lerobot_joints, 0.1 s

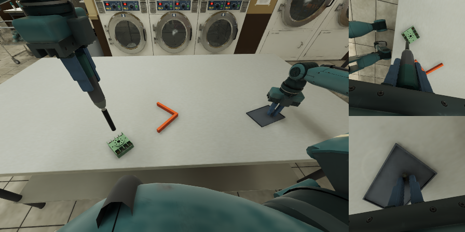R joints 78 83 -90 75 92 -78 -153, 391 -599 17, 0 0 -100, -59 -81 0, 13. L joints 118 27 -87 95 -63 101 145, 410 76 298, -1 -2 -100, 96 -29 0, 29. Torso joints 285. Base. Head -17 46. Camera 106 -24 454, 66 -21 -72, -30 -95 0
{"right_j1.pos": 77.7, "right_j2.pos": 83.2, "right_j3.pos": -90.1, "right_j4.pos": 74.6, "right_j5.pos": 92.1, "right_j6.pos": -78.0, "right_j7.pos": -152.6, "right_grip.pos": 12, "left_j1.pos": 117.7, "left_j2.pos": 27.0, "left_j3.pos": -87.4, "left_j4.pos": 95.1, "left_j5.pos": -62.8, "left_j6.pos": 101.2, "left_j7.pos": 144.7, "left_grip.pos": 26, "t1.pos": 285.1, "forward.pos": 0.0, "left.pos": 0.0, "turn_left.pos": 0.0, "pan.pos": -17.5, "tilt.pos": 45.9}

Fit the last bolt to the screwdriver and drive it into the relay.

{"right_j1.pos": 77.7, "right_j2.pos": 83.3, "right_j3.pos": -90.1, "right_j4.pos": 74.7, "right_j5.pos": 92.1, "right_j6.pos": -77.9, "right_j7.pos": -152.6, "right_grip.pos": 21, "left_j1.pos": 117.8, "left_j2.pos": 26.9, "left_j3.pos": -87.4, "left_j4.pos": 95.0, "left_j5.pos": -62.7, "left_j6.pos": 101.3, "left_j7.pos": 144.7, "left_grip.pos": 0, "t1.pos": 285.2, "forward.pos": 0.1, "left.pos": 0.1, "turn_left.pos": 0.0, "pan.pos": -17.5, "tilt.pos": 45.9}
